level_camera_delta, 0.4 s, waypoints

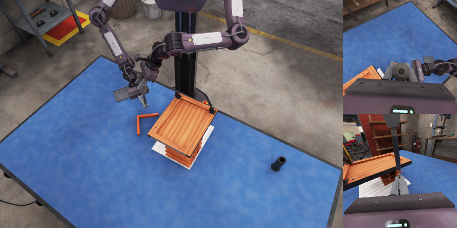R -177 1006 747, 45 21 -87, -89 1 -46, 2. L -183 821 733, -57 81 -17, -28 0 96, 29. Base. Camera 1186, -3 83 56, 100 4 0

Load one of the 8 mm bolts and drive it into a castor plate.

R500500500500500501502 L500502500501500499471 B500500500
